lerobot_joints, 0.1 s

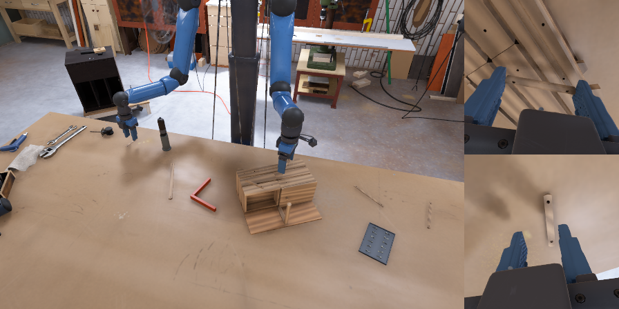R joints 34 12 83 -4 -93 -23, 433 -468 54, -2 -7 -100, -18 -98 7, 40. L joints 16 22 87 0 -109 -119, 544 345 160, 1 1 -100, -97 24 -1, 82. Torso joints 735. Base. Camera 1397 368 948, -72 -21 -67, -27 96 -1
{"right_j1.pos": 33.8, "right_j2.pos": 11.6, "right_j3.pos": 82.6, "right_j4.pos": -3.5, "right_j5.pos": -92.7, "right_j6.pos": -23.4, "right_grip.pos": 42, "left_j1.pos": 15.6, "left_j2.pos": 21.7, "left_j3.pos": 87.2, "left_j4.pos": 0.2, "left_j5.pos": -109.0, "left_j6.pos": -119.4, "left_grip.pos": 87, "t1.pos": 734.8, "forward.pos": 0.0, "left.pos": 0.0, "turn_left.pos": 0.0}

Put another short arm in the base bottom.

{"right_j1.pos": 33.8, "right_j2.pos": 11.6, "right_j3.pos": 82.6, "right_j4.pos": -3.5, "right_j5.pos": -92.7, "right_j6.pos": -23.4, "right_grip.pos": 42, "left_j1.pos": 15.6, "left_j2.pos": 21.7, "left_j3.pos": 86.9, "left_j4.pos": 0.2, "left_j5.pos": -108.6, "left_j6.pos": -119.4, "left_grip.pos": 81, "t1.pos": 734.7, "forward.pos": 0.0, "left.pos": 0.0, "turn_left.pos": 0.0}
